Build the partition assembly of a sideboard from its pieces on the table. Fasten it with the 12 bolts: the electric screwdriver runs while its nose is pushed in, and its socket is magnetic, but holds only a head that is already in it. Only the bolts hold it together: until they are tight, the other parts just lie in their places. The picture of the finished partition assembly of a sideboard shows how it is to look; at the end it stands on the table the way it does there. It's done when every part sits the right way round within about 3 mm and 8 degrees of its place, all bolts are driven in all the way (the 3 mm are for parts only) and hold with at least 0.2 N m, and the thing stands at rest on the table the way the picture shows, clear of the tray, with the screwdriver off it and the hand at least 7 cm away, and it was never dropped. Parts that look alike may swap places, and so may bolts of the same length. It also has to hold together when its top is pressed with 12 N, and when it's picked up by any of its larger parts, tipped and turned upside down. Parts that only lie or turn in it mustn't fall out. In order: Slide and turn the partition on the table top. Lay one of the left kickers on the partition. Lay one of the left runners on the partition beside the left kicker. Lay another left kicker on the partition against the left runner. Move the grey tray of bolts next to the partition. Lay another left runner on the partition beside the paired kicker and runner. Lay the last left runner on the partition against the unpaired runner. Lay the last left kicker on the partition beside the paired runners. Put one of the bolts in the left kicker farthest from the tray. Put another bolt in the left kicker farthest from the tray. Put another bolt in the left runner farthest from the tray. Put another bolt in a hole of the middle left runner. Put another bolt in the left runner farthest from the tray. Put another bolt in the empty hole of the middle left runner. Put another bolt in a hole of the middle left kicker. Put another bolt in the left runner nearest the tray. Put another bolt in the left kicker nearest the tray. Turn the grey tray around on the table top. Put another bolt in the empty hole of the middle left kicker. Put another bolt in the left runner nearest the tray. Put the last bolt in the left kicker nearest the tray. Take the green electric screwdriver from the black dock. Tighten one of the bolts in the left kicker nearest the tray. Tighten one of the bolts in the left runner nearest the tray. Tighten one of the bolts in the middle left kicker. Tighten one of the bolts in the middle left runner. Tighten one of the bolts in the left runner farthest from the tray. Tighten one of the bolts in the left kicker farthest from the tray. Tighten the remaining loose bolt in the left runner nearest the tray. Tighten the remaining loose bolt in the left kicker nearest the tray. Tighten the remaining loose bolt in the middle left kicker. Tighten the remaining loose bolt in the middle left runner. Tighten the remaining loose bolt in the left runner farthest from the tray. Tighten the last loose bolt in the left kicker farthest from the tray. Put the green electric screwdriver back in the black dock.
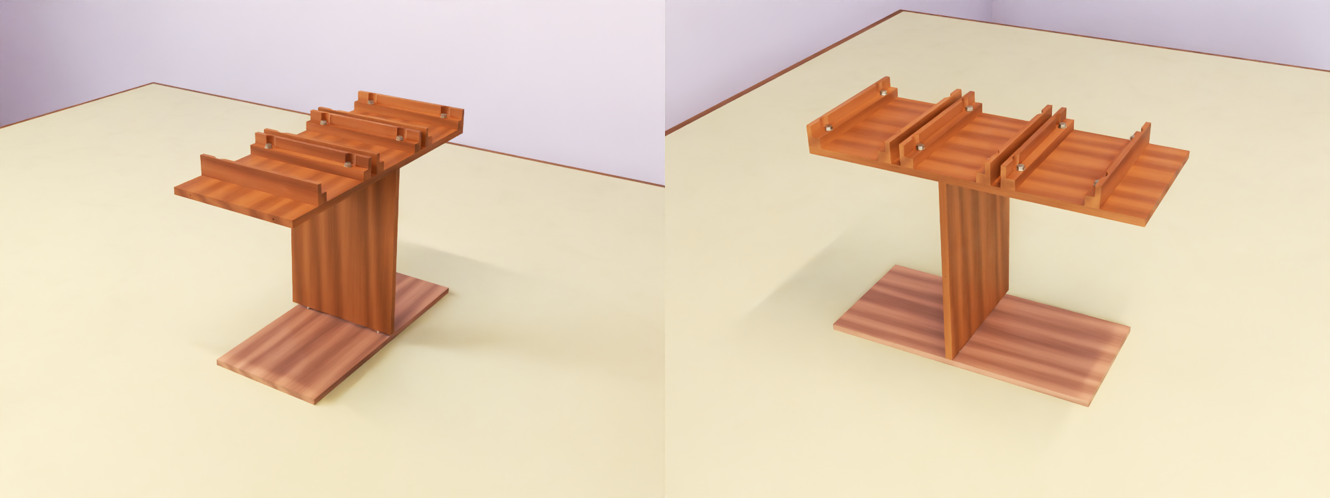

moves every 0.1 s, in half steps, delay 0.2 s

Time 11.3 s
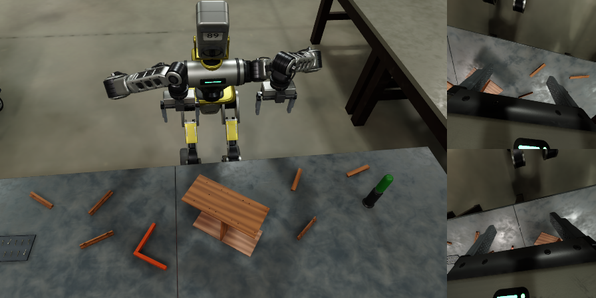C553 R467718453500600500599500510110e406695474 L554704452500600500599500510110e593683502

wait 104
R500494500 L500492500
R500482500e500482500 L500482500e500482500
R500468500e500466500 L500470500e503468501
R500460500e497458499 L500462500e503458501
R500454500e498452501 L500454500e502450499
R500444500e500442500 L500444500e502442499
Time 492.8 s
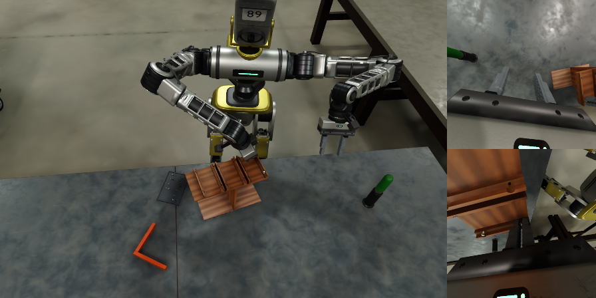C553 R535732422539589524461492592005e454656438 L599710406498591458400500505050e656670474

hold
hold
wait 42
R500502500
hold
hold
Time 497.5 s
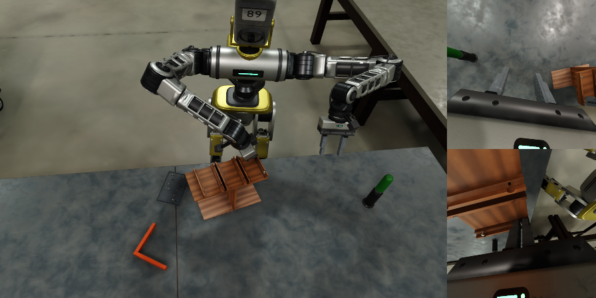C553 R535732422539589524461492592005e454656438 L599710406498591458400500505050e656670474

R500500500500500500514
R500500500500500500508
hold
hold
R500498500
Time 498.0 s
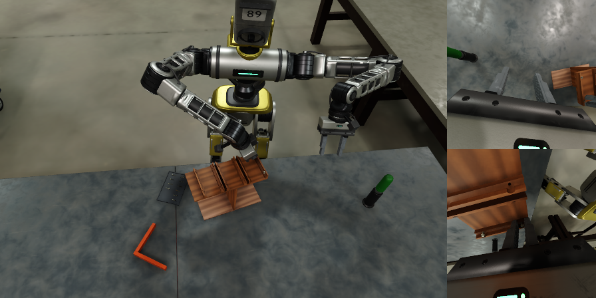C553 R535732422539589524461492592013e454656438 L599710406498591458400500505050e656670474

R498494501
R498486501500498500500
R496470500
R487460500496492495500
R468458502489482490500
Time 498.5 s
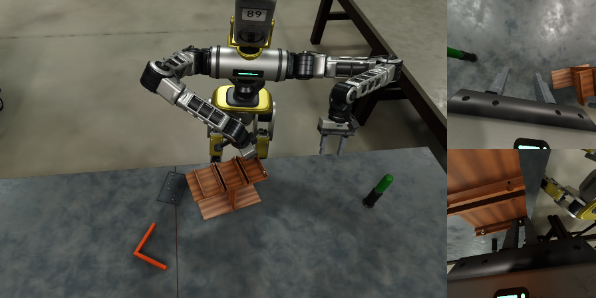C553 R535730422539589525460492592013e454655439 L599710406498591458400500505050e656670474

R444466502479470483500
R422480499470456479500e409518542
R406494497464448475513
R399498496460446472500
R397500497457444474500
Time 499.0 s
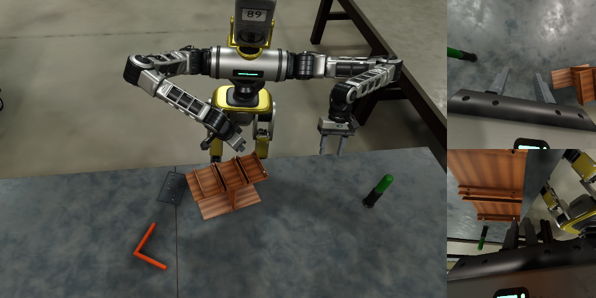C553 R521721422545587519438516577013e439655446 L599710406498591458400500505050e656670474

R395500498456444476500
R397500497454446477500e427550580
R400500498452448478500
R406506497451448481500
R414518496449450482500
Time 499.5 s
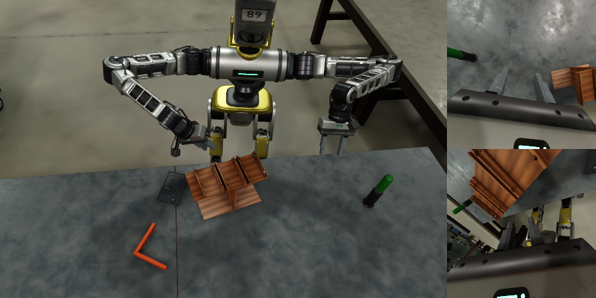C553 R492721421558581511420555523026e413670466 L599710406498591458400500505050e656670474

R425534495448452482500
R438556496446454483500
R449576495445454486500
R457588498443454487500
R460594499439454489500
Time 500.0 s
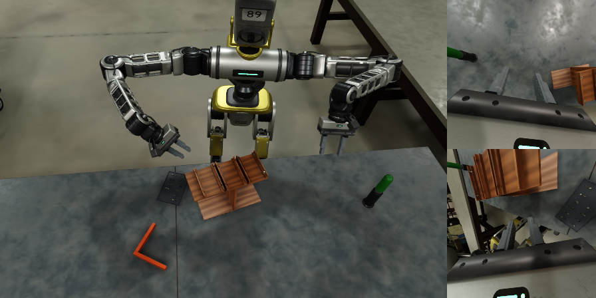C553 R472731421568573501434563458026e404682484 L599710406498591458400500505050e656670474

R460594499438456489500
R460592499438458489500e500518500
R458592500438462491500
R460590499444466493500
R465584501454472495500
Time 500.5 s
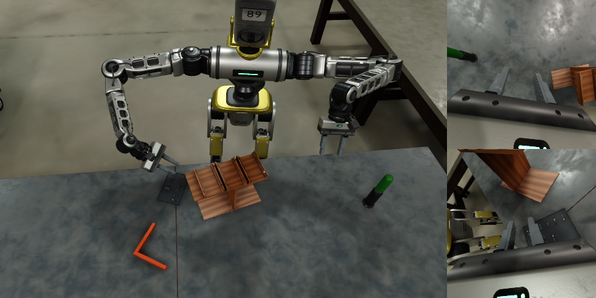C553 R461756420577563493468529410026e403689488 L599710406498591458400500505050e656670474

R474568501468482497500
R480544500482492500500
R488524499492496502500
R495510498498498501500
hold
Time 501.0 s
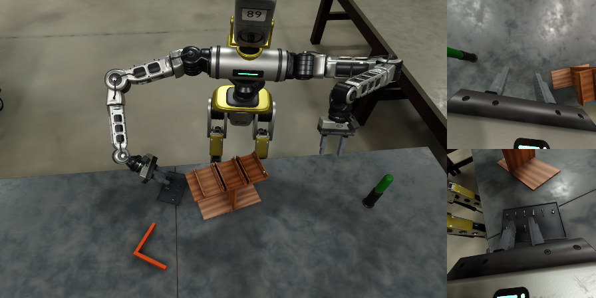C553 R453774421581557488485500401026e405697483 L599710406498591458400500505050e656670474

hold
hold
hold
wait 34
R500500500500500500487
R502504499500502500500
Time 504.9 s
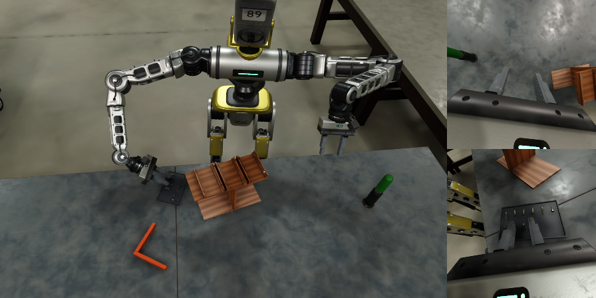C553 R452775420581557488486500401026e405697483 L599710406498591458400500505050e656670474

R502510499500504500500
R502516499500504500500
R501518497500504500500
R502516499500504500500
R500512500
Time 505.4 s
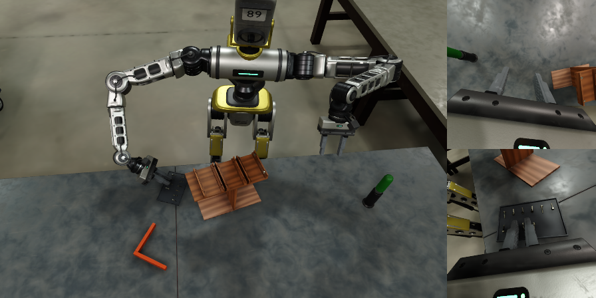C553 R453777420581557486483500401013e405698482 L599710406498591458400500505050e656670474

R500510500
R500508500
hold
hold
R500500500500500500487
